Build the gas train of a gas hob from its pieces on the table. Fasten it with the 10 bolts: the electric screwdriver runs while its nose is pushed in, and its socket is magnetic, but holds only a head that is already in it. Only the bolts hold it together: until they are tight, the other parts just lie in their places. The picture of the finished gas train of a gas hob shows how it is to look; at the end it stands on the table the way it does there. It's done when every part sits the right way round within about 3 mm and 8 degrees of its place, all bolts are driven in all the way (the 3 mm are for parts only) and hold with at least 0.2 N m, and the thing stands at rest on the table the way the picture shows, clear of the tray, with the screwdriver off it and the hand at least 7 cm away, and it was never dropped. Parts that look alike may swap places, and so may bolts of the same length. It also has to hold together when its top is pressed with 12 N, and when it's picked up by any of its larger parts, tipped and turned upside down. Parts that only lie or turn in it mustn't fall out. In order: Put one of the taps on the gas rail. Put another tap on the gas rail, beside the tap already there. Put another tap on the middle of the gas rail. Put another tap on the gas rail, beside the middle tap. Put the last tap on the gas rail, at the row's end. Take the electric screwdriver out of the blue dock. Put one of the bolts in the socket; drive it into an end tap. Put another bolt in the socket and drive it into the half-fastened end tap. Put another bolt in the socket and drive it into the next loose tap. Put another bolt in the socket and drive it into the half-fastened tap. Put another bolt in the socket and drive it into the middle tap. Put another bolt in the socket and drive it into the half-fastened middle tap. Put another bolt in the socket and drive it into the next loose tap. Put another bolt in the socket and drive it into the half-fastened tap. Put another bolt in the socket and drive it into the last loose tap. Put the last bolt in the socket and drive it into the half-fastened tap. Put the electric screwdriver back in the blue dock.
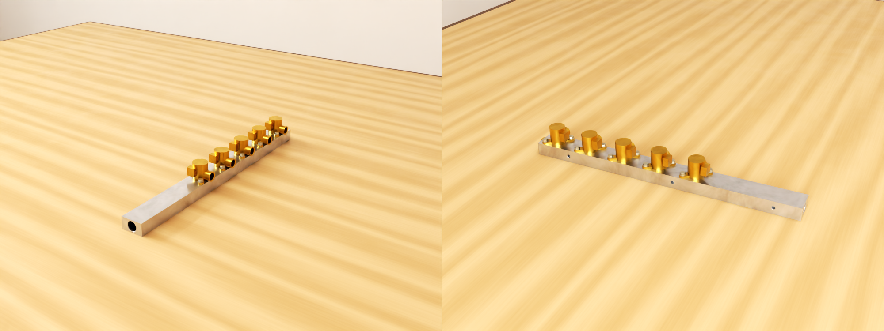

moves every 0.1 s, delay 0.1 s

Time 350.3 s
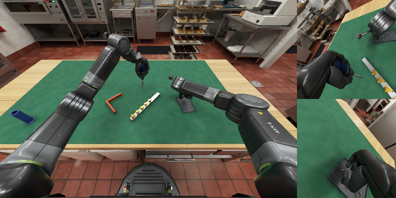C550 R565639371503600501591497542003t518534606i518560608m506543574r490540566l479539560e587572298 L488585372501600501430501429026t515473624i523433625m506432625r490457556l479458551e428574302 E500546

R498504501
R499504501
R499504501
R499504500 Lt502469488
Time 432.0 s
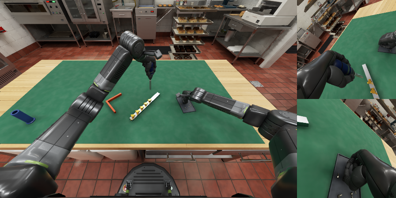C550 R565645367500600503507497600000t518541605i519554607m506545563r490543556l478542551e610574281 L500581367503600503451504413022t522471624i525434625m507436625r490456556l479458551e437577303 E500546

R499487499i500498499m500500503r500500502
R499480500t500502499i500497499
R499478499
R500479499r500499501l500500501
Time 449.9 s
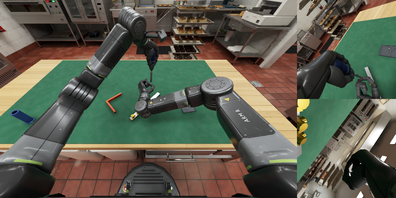C550 R503601369565503576424500565000t518542605i519552607m506545566r490542559l478541553e560561307 L502565367502600503450503413021t521471624i524434625m505436625r490456556l479458551e436561307 E500546

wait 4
R500499498t500503498i500497499m500499501
R497499494t501509495i502492496
R494500490500500501500t502515491i503487492m500499500
R493501484498500503500t502517489i503485490m500501498r500501498l500500499
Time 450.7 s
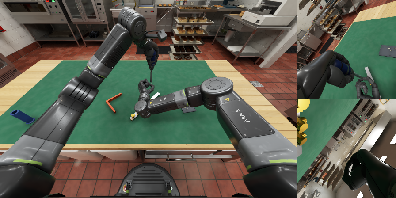C550 R503601368565503576424500565000t518542606i519552607m506544566r490542559l478541553e559561307 L502565367502600503450503413021t521471624i524434625m505436625r490456556l479458551e436561307 E500546

R497502481495500506500m500501498l500501498
R506503480490501512500t503517488i504484489m500501498r500501498e515500499
R515504481486501517500t502518488m500500498r500501498
R526505484482501521500
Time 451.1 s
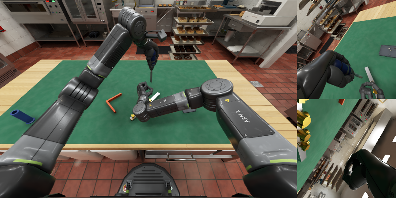C549 R506605365564514576424498564000t518543606i519551607m507545564r490542557l478542552e565564311 L505567370502600503451503413021t521471624i524434625m505436625r490456556l479458551e440563310 E500546

R533505487480501524500t502517488i503485489m500500499 L500498498
R533504491479502525500t502514490i503487491 L499502497500499500500
R527503494479502526500t502513491i503488492m500500501r500499501e551496482 L498506495500498500500
R519502498478501526500m500500502l501499501 L495513491500496500500
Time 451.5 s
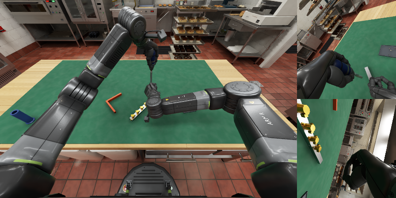C550 R513606356555552566427492567000t518543607i519552608m507545563r490543556l478542551e581562303 L501565366502600503451503413021t521471624i524434625m505436625r490456556l479458551e436562307 E500546

R512501501478501526500i503487492 L493519487500495500500
R506501503478501526500r500500501 L491526483500493499500e484522493
R502500505479501526500i503488492 L491531481500492499500t500468486e478518492
R500500506479501525500t501511493i502490494m500500501l500500501 L491532480500491500500
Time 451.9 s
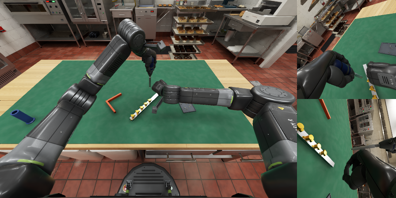C550 R518609355527588540432487572000t518543607i519551608m507545565r490542557l479541552e598561295 L499575361502600503458504409021t521471624i524434625m505436625r490456556l479458551e429570304 E500546

R499500506478501526500r500500501 L491532480500491500500
R499502506478501526500m500500502 L491531481500492499500t500468487
R499502506479501526500t501510493i502491494l500500501 L491531483499493499500
R500503505479501526500t501509494i502492495m500499501r500499501 L492529485499494500500e489518489
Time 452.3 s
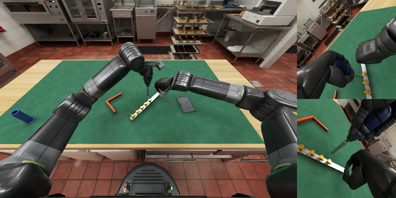C550 R516611357494599511438487577000t518543607i519551608m507545566r490542558l478541553e602562292 L496589354503600504469504405021t522471624i524434625m505436625r490456556l479458551e423580299 E500546

R500503505478501527500m500499501 L494526488500496500500
R500503506478502527500 L496520492500497500500
R499504506478501526500r500500501 L498515496
R498505505479501526500 L499509498
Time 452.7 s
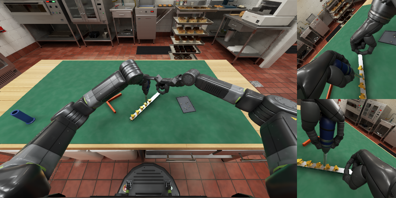C550 R515612359463592486443490582000t518543607i519551608m507544567r490541559l478541554e603568290 L493599350503600503474504403021t522471624i524434625m505436625r490456556l479458551e420585296 E500546

R497506504479501527500l501499501 L499505498
R497507504478501526500 L499502498
R497506503479501525500 L499499499
R493505501482501522500 Lt499468487
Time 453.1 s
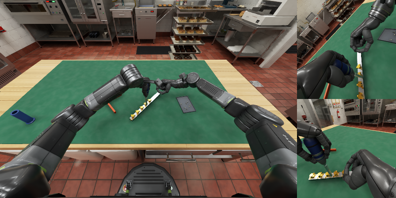C550 R513614360431560460447496585000t518543607i519551608m507544567r490541560l479540555e593583290 L493602349503600503475504403021t522471624i524434625m505436625r490456556l479458551e420586295 E500546

R490504497485501519500
R487503494489500513500
R486501493493500508500
R487499493
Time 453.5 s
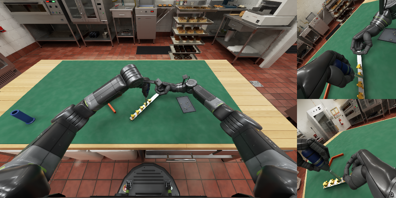C550 R509615359420534451448501586000t518543607i519551608m507544567r490541560l479540555e587590289 L493602349503600503475503403021t522471624i524434625m505436625r490456556l479458551e420586295 E500546

R490499493499500501500
R495499495e502499500
hold
hold
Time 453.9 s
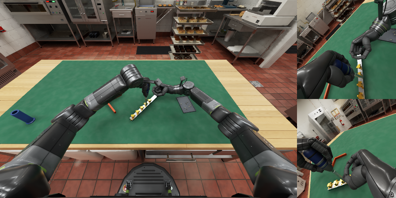C550 R506615357419531451448501586000t518543607i519551608m507544567r490541560l479540555e587590289 L493602349503600503475504403021t522471624i524434625m505436625r490456556l479458551e420586295 E500546

hold
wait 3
Lt498469487
hold
hold
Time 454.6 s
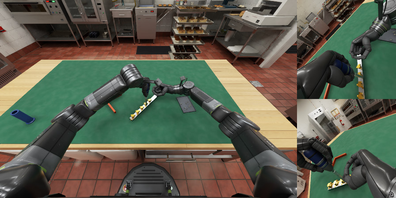C550 R506615357419531451448501586000t518543607i519551608m507544567r490541560l479540555e587590289 L493602349503600503475503403021t522471624i524434625m505436625r490456556l479458551e420586295 E500546

hold
hold
hold
Lm500519490
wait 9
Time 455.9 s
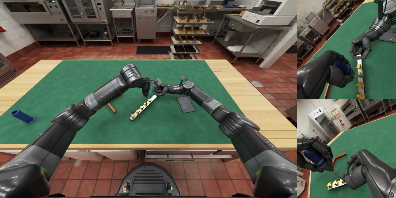C550 R506615357419531451448501586000t518543607i519551608m507544567r490541560l479540555e587590289 L493602349503600503475503403021t522471624i524434625m505436625r490456556l479458551e420586295 E500546

hold
hold
hold
hold
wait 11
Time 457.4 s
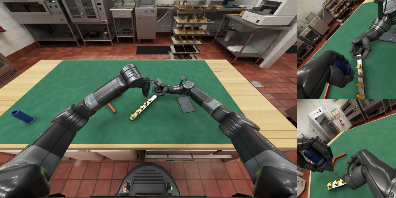C550 R506615357419531451448501586000t518543607i519551608m507544567r490541560l479540555e587590289 L493602349503600503475503403021t522471624i524434625m505436625r490456556l479458551e420586295 E500546

hold
Li499514496
hold
hold
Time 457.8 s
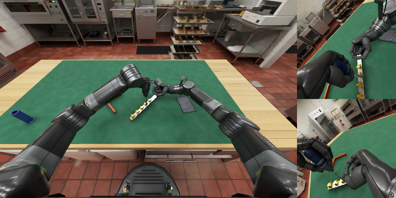C550 R506615357419531451448501586000t518543607i519551608m507544567r490541560l479540555e587590289 L493602349503600503475503403021t522471624i525434625m506436625r490456556l479458551e420586295 E500546

Li497513496
hold
hold
hold
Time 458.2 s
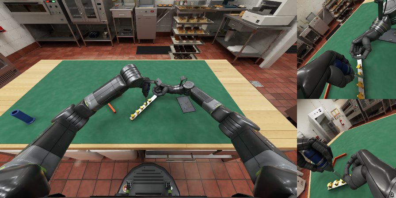C550 R506615357419531451448501586000t518543607i519551608m507544567r490541560l479540555e587590289 L493602349503600503475503403021t522471624i524434625m506436625r490456556l479458551e420586295 E500546

hold
hold
L498498501501500501500
L496498502501500502500
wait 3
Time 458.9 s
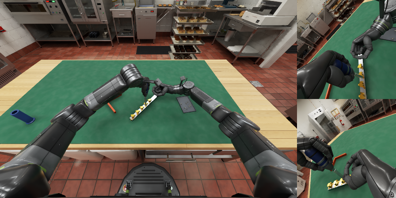C550 R506615357419531451448501586000t518543607i519551608m507544567r490541560l479540555e587590289 L492602350501600504475504403021t522471624i524434625m506436625r490456556l479458551e419586295 E500546

hold
hold
hold
hold
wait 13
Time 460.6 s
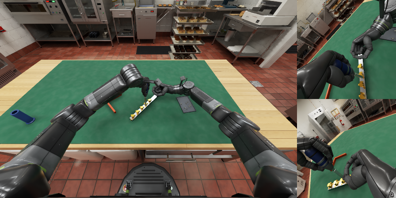C550 R506615357419531451448501586000t518543607i519551608m507544567r490541560l479540555e587590289 L492602350501600504475504403021t522471624i524434625m506436625r490456556l479458551e419586295 E500546

Lt499468487
hold
hold
hold
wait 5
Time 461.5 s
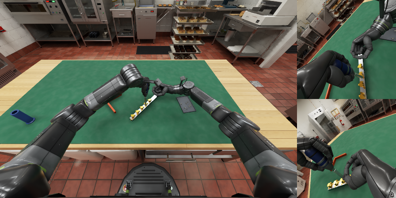C550 R506615357419531451448501586000t518543607i519551608m507544567r490541560l479540555e587590289 L492602350501600504475504403021t522471624i524434625m506436625r490456556l479458551e419586295 E500546

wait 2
L500498500t497468486i497516494m500516493
L500500501
L500502502
L500505501
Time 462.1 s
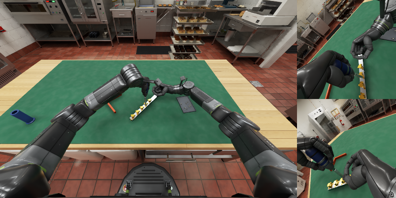C550 R506615357419531451448501586000t518543607i519551608m507544567r490541560l479540555e587590289 L492603351501600504475504403021t520471624i524435625m506435625r490456556l479458551e420586295 E500546

L500507500
L500507499
L499506499
L498506498
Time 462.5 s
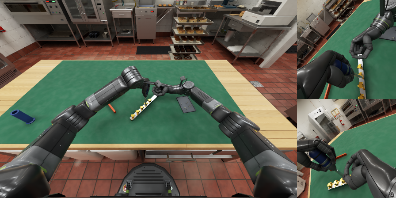C550 R506615357419532451448501586000t518543607i519551608m507544567r490541560l479540555e587590289 L493605351501600504475504403021t520471624i524435625m506435625r490456556l479458551e420587295 E500546

L497504497
hold
L498504496i498515495
hold
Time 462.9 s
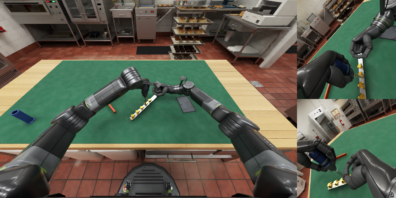C550 R506615357419532451448501586000t518543607i519551608m507544567r490541560l479540555e587590289 L492605351501600505475505403021t520471624i524435625m506435625r490456556l479458551e419587295 E500546

hold
L500504499
L501504501
L501504501
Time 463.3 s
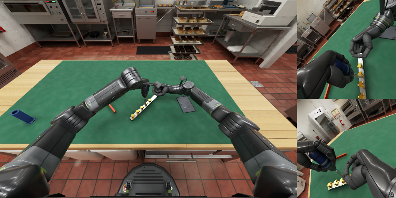C550 R506615357419532451448501586000t518543607i519551608m507544567r490541560l479540555e587590289 L492605351501600505475505403021t519471624i524435625m506435625r490456556l479458551e419588295 E500546

hold
L499504498
L499505497
L499506497
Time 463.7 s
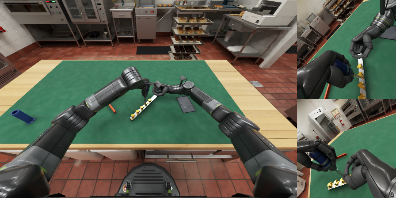C550 R506615357419532451448501586000t518543607i519551608m507544567r490541560l479540555e587590290 L492605352501600504475504403022t519471624i524435625m506435625r490456556l479458551e419588295 E500546

hold
L500506498
hold
hold
